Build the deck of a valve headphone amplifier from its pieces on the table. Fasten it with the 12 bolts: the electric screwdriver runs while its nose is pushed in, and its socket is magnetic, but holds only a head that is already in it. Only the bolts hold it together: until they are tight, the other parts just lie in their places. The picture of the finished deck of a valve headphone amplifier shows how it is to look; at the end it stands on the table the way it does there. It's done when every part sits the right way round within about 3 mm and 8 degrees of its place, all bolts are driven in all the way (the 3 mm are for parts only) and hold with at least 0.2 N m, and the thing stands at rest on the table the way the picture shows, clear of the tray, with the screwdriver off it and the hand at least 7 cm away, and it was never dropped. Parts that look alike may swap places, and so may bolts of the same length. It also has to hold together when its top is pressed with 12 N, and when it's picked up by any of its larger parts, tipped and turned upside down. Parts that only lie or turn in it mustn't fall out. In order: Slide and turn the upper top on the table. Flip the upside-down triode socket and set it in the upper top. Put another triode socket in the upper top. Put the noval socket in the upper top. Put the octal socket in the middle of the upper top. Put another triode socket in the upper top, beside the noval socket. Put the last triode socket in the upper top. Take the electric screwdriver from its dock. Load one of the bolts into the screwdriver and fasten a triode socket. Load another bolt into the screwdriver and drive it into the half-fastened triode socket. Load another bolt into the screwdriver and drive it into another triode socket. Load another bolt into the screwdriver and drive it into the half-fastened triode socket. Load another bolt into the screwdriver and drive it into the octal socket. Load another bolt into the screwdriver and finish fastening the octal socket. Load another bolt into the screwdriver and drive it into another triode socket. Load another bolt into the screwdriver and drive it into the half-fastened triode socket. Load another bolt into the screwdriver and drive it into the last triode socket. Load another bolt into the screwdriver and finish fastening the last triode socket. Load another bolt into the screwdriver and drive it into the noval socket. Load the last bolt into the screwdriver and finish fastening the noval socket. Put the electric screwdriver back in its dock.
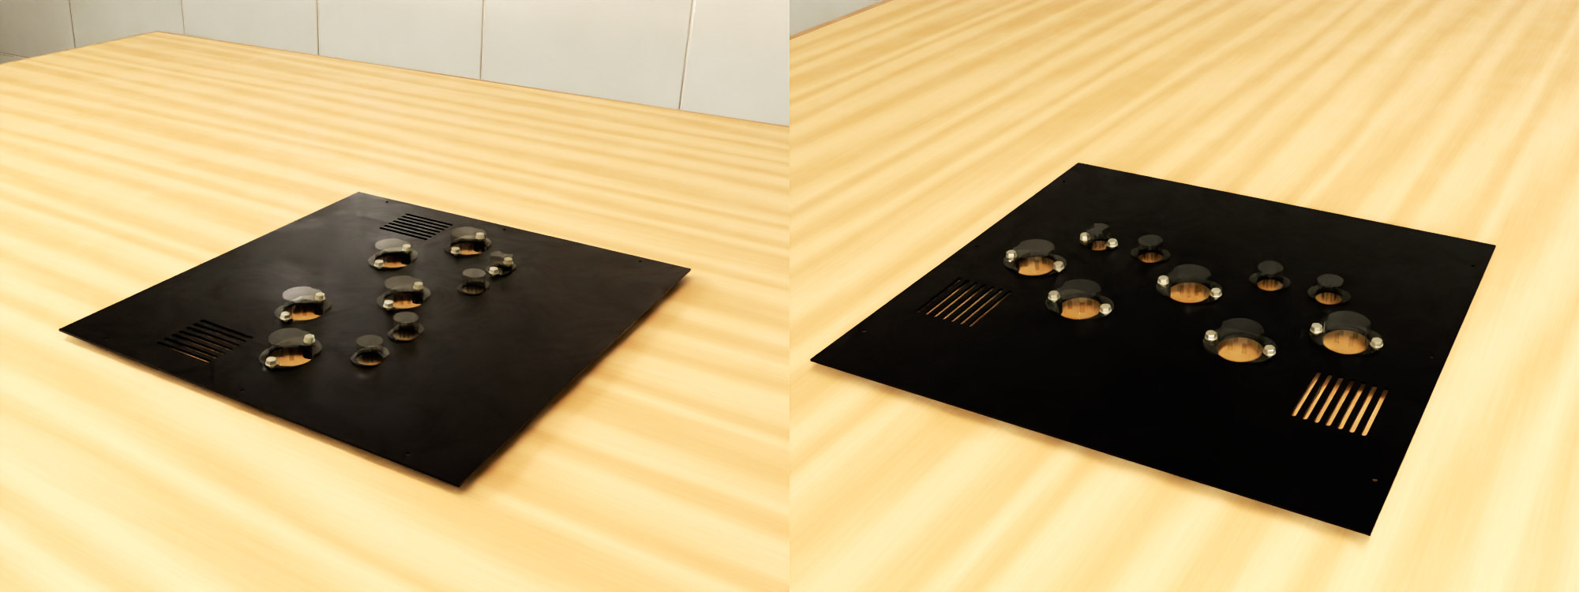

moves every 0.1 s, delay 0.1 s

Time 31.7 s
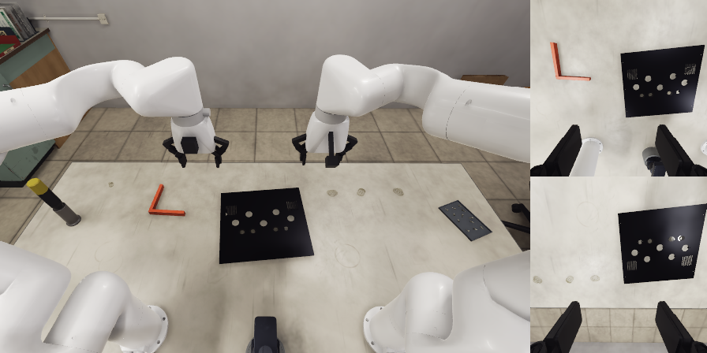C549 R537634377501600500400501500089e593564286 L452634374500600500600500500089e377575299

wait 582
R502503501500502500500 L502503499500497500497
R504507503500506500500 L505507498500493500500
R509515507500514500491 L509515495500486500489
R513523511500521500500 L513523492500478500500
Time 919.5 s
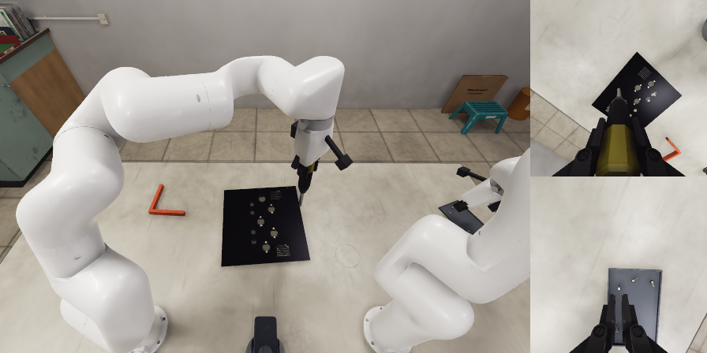C549 R670689376490597522592501538008e609572306 L526630365501600500429501429033e436570308

R494514513500506500500
R497514511500506499500
R496514508
R498512504
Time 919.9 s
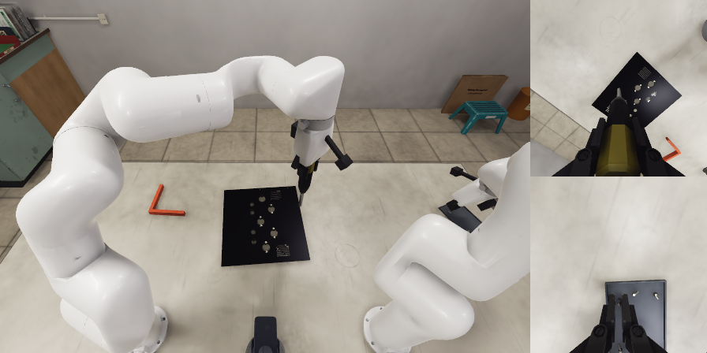C549 R668695381492597522595500531008e610574310 L526630365501600500429501429033e436570308

R501508501
R500506501
hold
hold
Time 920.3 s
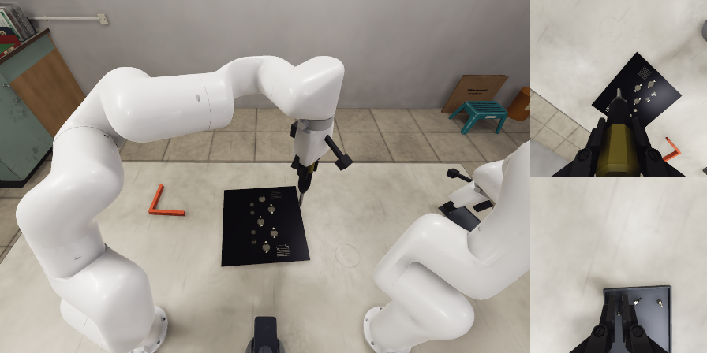C549 R668698382493597522595500531008e612576312 L526630366501600500429501429033e436570308

hold
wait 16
R501501500
R501503501
R501504501
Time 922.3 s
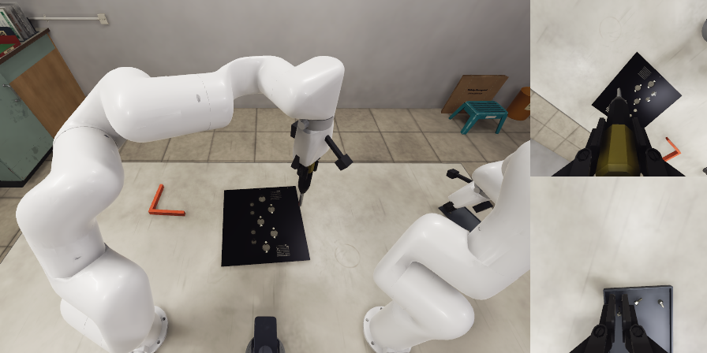C549 R668698382493597522595500531008e612576312 L526630365501600500429501429033e436570308

hold
hold
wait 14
R499498500
hold
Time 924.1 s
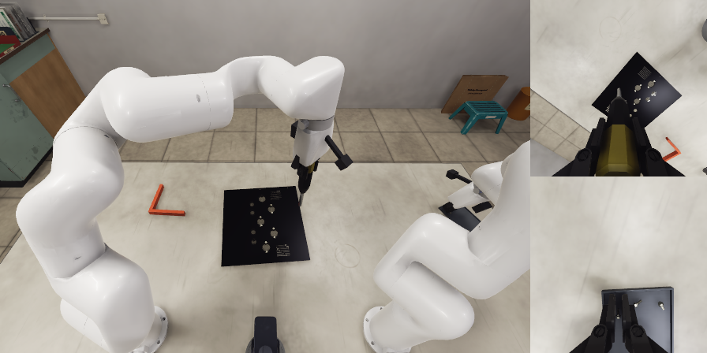C549 R668699382493597522595500531008e612577312 L526630365501600500429501429033e436570308

hold
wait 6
R500499500
hold
hold
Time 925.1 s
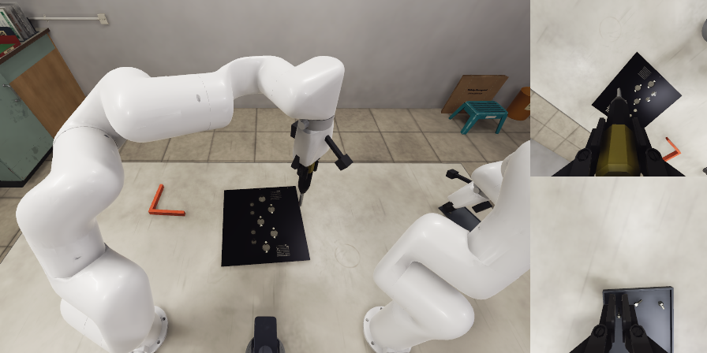C549 R668699382493597522595500531008e612576312 L526630365501600500429501429033e436570308

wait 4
R500501500
R500502500
R501503500
hold
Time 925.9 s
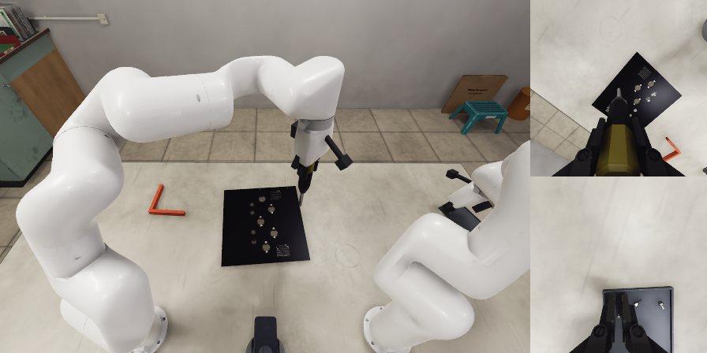C549 R668699382493597522595500531008e612576312 L526630365501600500429501429033e436570308

hold
hold
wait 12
R500500500500500500492
hold
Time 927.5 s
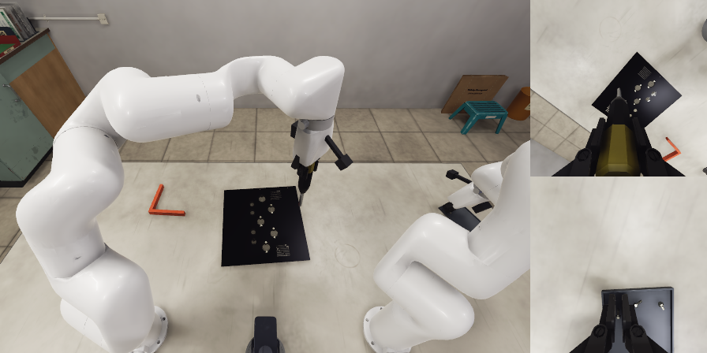C549 R668699382493597522595500531008e612577312 L526630365501600500429501429033e436570308

hold
hold
hold
hold
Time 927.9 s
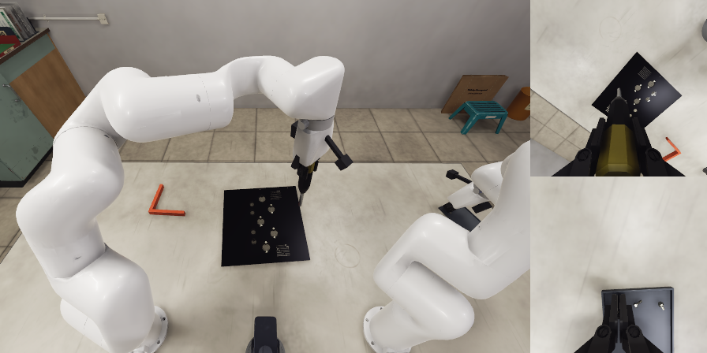C549 R668699382493597522595500531002e612577312 L526630365501600500429501429033e436570308

hold
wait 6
R499495500 L500497500
R499485500 L499494499
R500473500500502502500 L499493499
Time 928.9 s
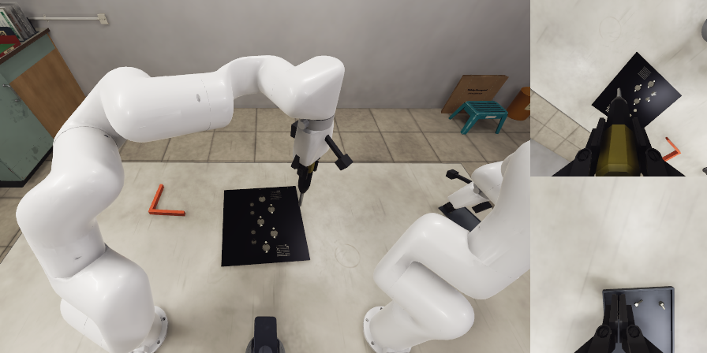C549 R668698382493597522595500531002e612577312 L526629365501600500429501429033e436570308

R500465500498505505500
R490463499495509509500
R473464501493512512500
R456474500491515515500
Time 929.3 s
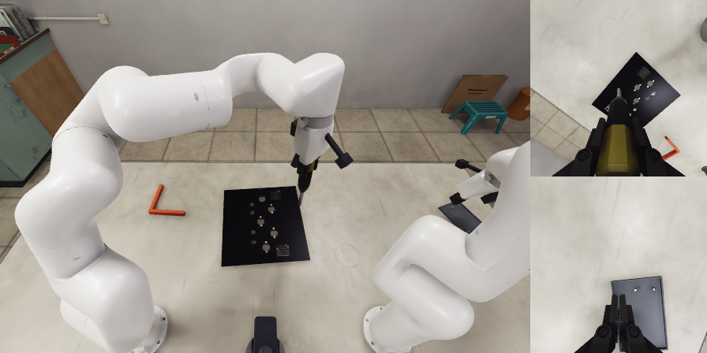C549 R666685382487597520597509522002e608573308 L526628365501600500429501429033e436570308

R449485499490515515500
R444493497489515515500
R441493497489515514500
R439492497488515514500
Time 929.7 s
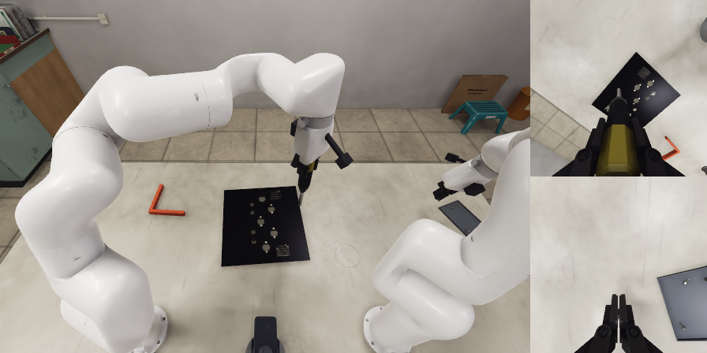C549 R645678381471595511596529498002e601569305 L526628365501600500429501429033e436570308

R442491499487514513500
R443493499486514513500
R442495499486514512500
R442497498485514512500
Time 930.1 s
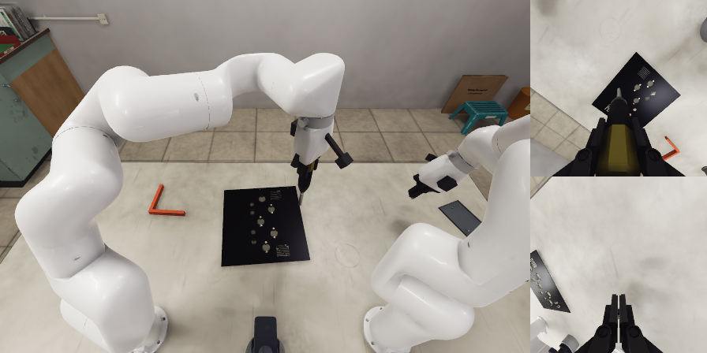C549 R621675380456590502586542472002e595567303 L526628365501600500429501429033e436570308

R443497499485513511500
R443498498484513511500
R444499498484513510500
R442500497483512510500
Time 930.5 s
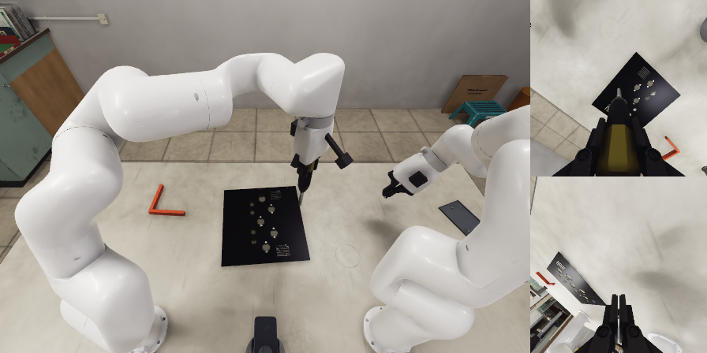C549 R598674379443582493572545447002e592567303 L526628365501600500429501429033e436570308

R440501497482512510500
R444502497483512509500
R442502498482511509500
R442503498481510508500
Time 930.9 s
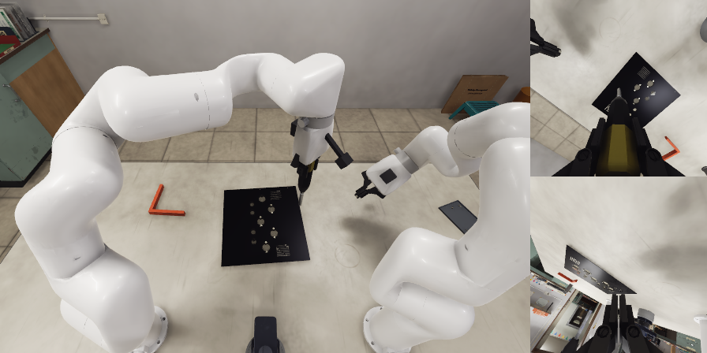C549 R574674378431571484556537426002e590567306 L526628365501600500429501429033e436570308

R445503500481509507500
R444502502480509507500
R443502502480508507500
R448502500481508506500
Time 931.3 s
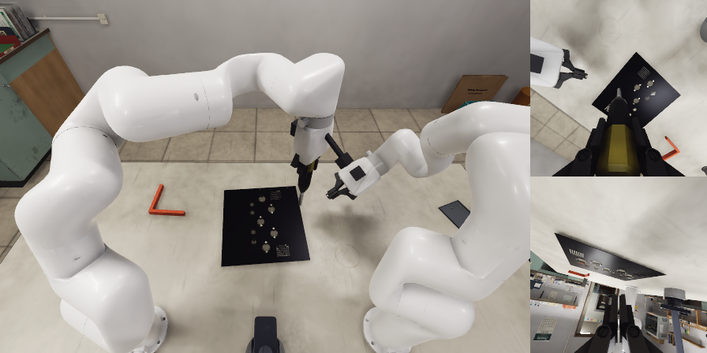C549 R551676378422558475543519411002e590569312 L526628365501600500429501429033e436570308

R450503496482507506500e501509518
R459503493486505504500
R470501492493503502500
R480499493
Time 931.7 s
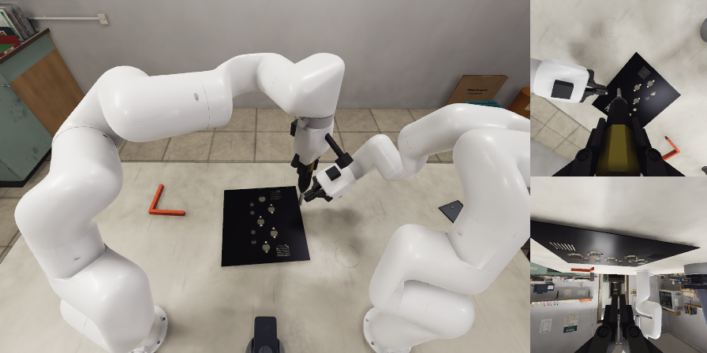C549 R532676377417546469535500406002e589573319 L526628365501600500429501429033e436570308

R491499495
hold
R501500500500500500500
hold
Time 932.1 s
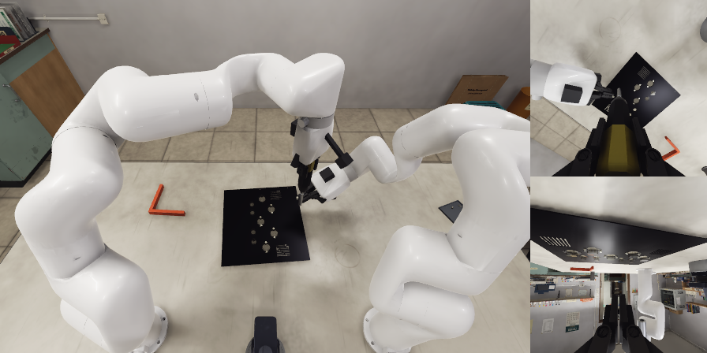C549 R528676375417546470534500406002e588572318 L526628365501600500429501429033e436570308

hold
hold
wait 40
R500499495 L500498500500496500500
R502499488 L499498500500491500500
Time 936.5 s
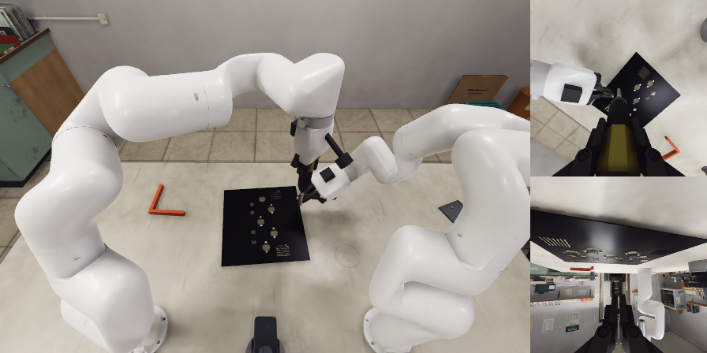C549 R528676375416546470534500406002e588572319 L526628365501600500429501429033e436570308

R502499483 L500499500500487500500
R502499482 L500499500500486500500
R501498486 L500500500500485500500
R501498491 L500498501500484500500
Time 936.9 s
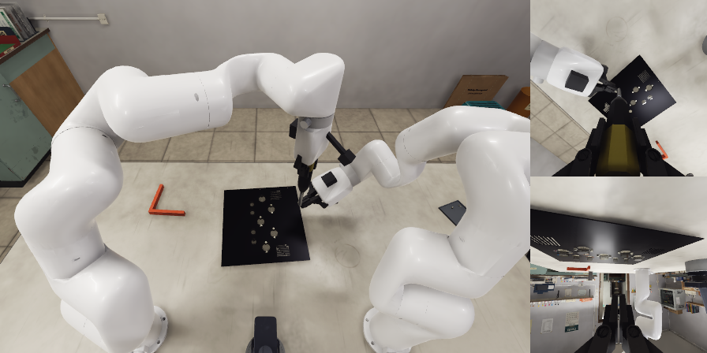C549 R529676369416546470534500406002e587570314 L526628365501600500442501419033e436570308

R501499496 L500498500500485500500
L500499500500487500500
L499499501501490500500
hold
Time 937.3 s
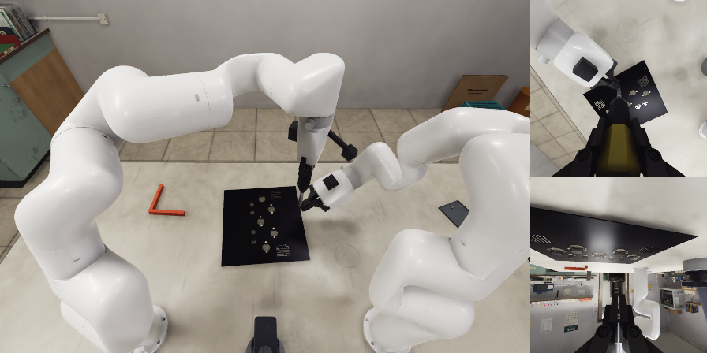C549 R529675366416546470534500406002e586569312 L526628365501600500460501408033e436570307

R500499500 L500498500500499500500
hold
hold
hold
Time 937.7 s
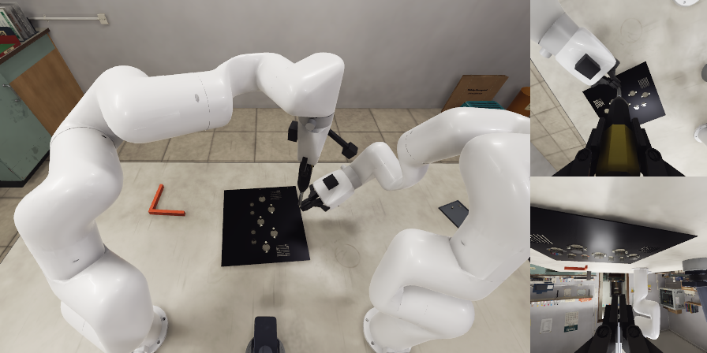C549 R529675367416546470534500406002e586569312 L526628365501600501464501407033e436570307

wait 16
R500500501
R499500501
hold
hold
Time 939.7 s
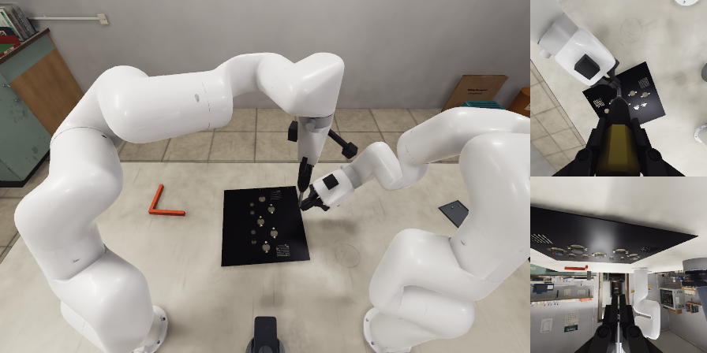C549 R529675367416546470534500406002e586569312 L526628365501600501464501407033e436570307

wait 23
R500499500
R500497500
R500496500
R500497500
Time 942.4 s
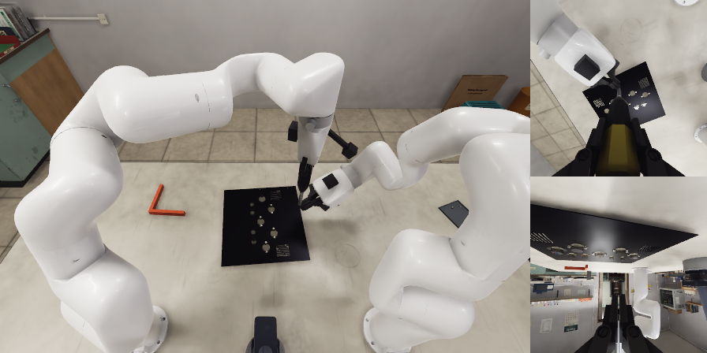C549 R529674367417546470534500406002e586569312 L526628365501600501464501407033e436570307

hold
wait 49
R500501500500500500514
hold
hold
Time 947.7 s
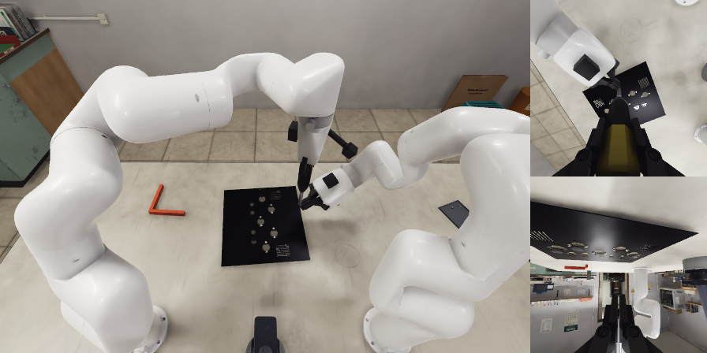C549 R529674367417546470534500406002e586569312 L526628365501600501464501407033e436570307

R504501502
R509503503500500499490
R510505504501500496500 L496500503500501500500
R504506502502500491500 L491502507500502500500
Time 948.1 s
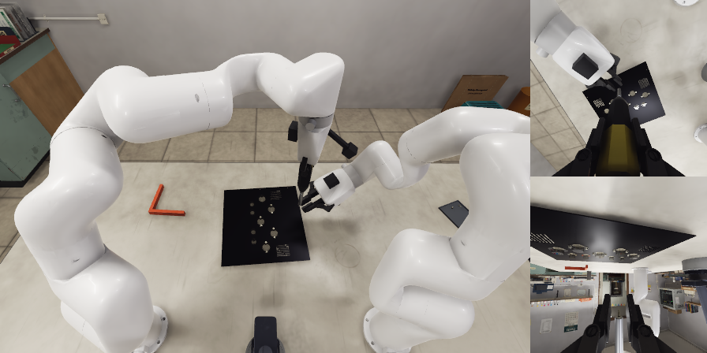C549 R531675367417546470534500406020e586569312 L526628365501600501464501407033e436570307

R493509497504500483500 L482504515500504500500
R482514492507500475500 L476505521500506500500
R473517488510500471500 L471505527500509500500
R470519486512501469500 L468506530500512500500
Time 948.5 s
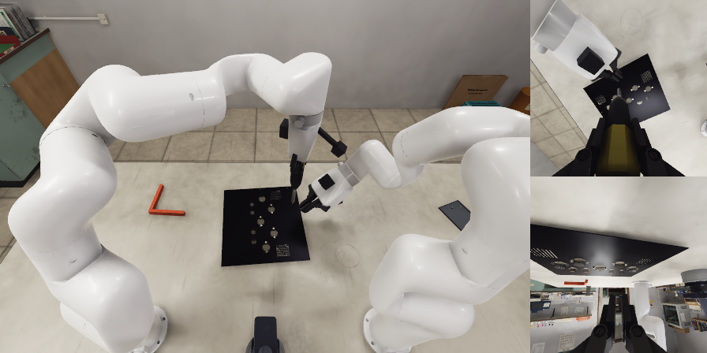C549 R529679367428564473534497406008e582567306 L520630371501600501459501409033e434569307

R471519483514502469500 L465507534500514500500
R472518482515502470500 L466507534500515500500
R472514483515502474500 L471510527500515500500
R473510486514502479500 L477515520500514500500
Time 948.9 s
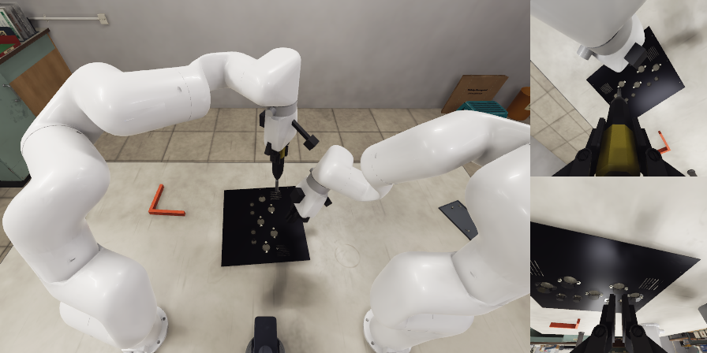C549 R518686361462591487532500405008e574564295 L506633384501600501442501419033e430569308

R472508488514502481500 L481518515500514500500
R468510491515500483500 L484523508500512500500
R464512494515499486500e484507523 L487530502500510500500
R469515497513499490500 L492531496500508500500
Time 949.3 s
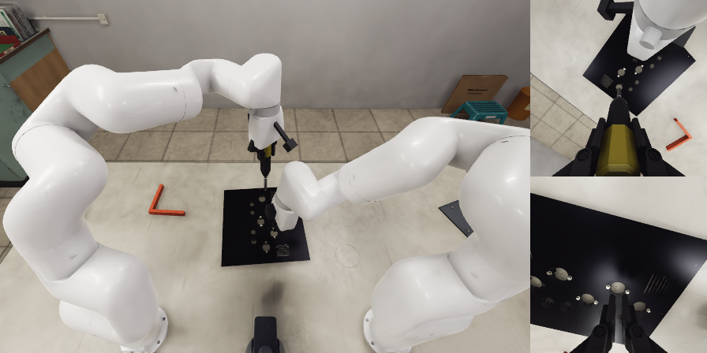C549 R506690356488599507531510406008e571565297 L497640391501600500427501431033e428569309

R480517500510499494500 L496524496501505500500
R492515502506500497500 L499515497
R496510501 L499511498
R500505502 L500508499
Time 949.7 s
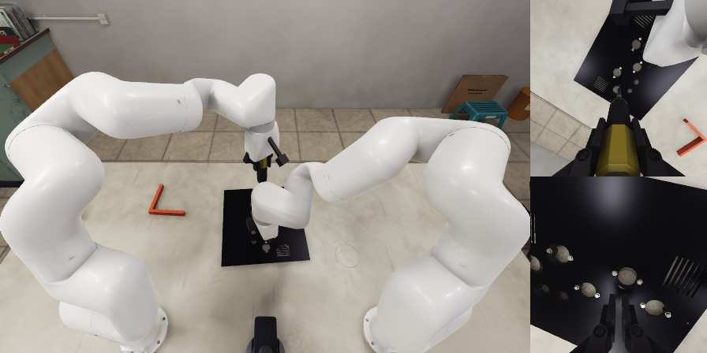C549 R497697355498598520534520408008e564568305 L495651389501600501422501437033e428568309

R500503502 L500505500
R500504500 L501505500
R501503501 L500504500
R501505501
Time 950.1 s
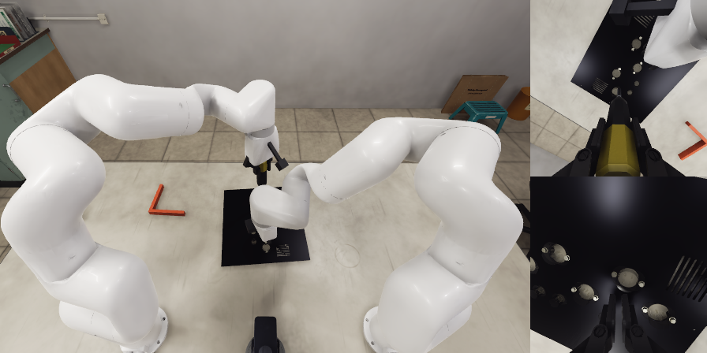C549 R496698356498598521534521408008e563569307 L495655389501600501422501437033e428569309

R501506501 L500500501
R501507501
R501508502
hold
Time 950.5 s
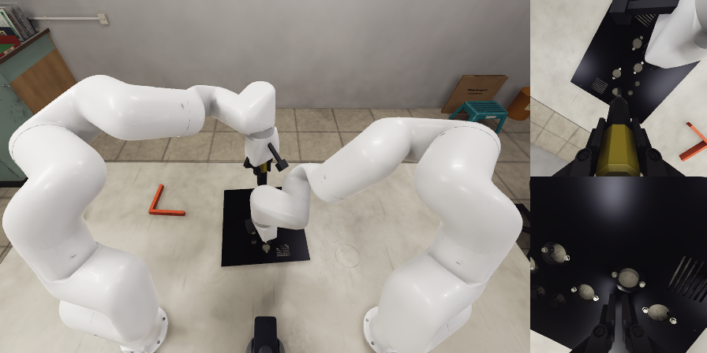C549 R496699356498598521534520408008e563569307 L495655389501600501422501437033e428569310

hold
hold
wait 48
L500500499
L500502499
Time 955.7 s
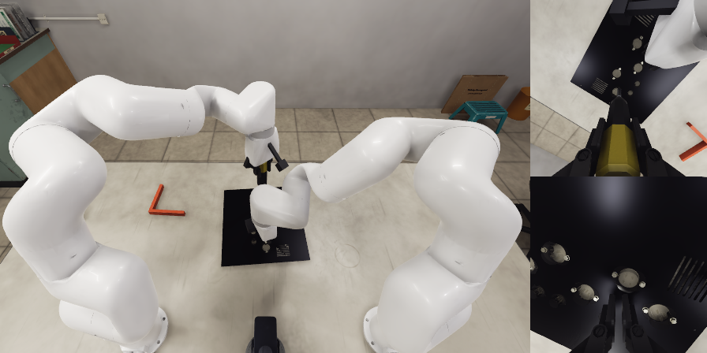C549 R496699356498598520534520408008e563569307 L495655389501600501422501437033e428569310

hold
hold
hold
hold
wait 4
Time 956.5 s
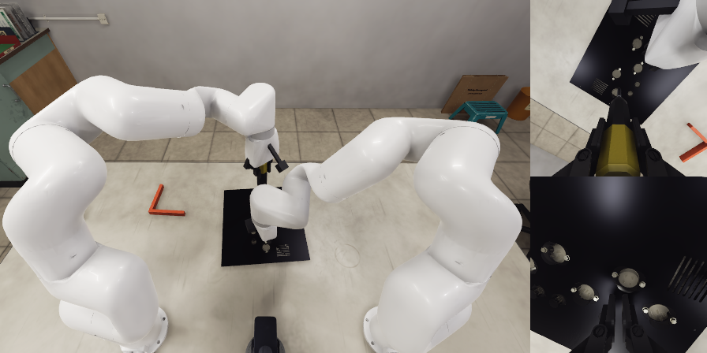C549 R496699356498598520534520408008e563569307 L495656389501600501422501437033e428569310

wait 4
L500500500
L500501500
hold
L500500500
hold
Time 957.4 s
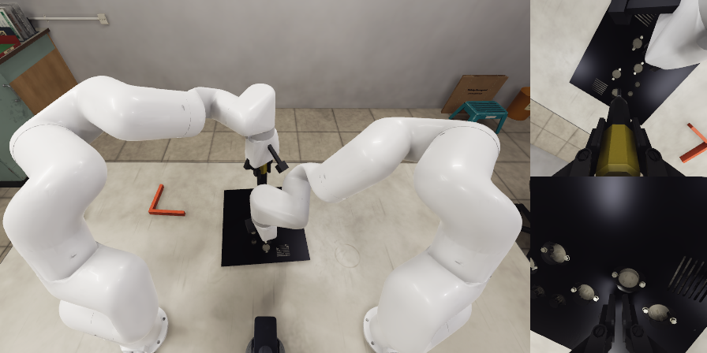C549 R496699356498598520534520408008e563569307 L495657389501600501422501437033e428569310

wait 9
L500501500
L500502500
L500502500
hold
hold
